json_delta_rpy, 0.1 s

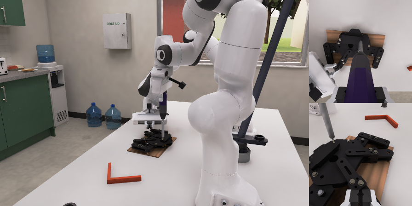R 474 -92 64, -32 88 -36, 94 34 0, 5. L 361 15 265, 2 0 -100, 0 100 0, 34. Camera 18 1080 545, 33 -91 -26, -94 -34 -1

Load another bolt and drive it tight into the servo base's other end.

{"right": {"grip": 0.09}, "left": {"position": {"x": 0.5, "y": 0.4, "z": 1.9}, "grip": 0.30}}
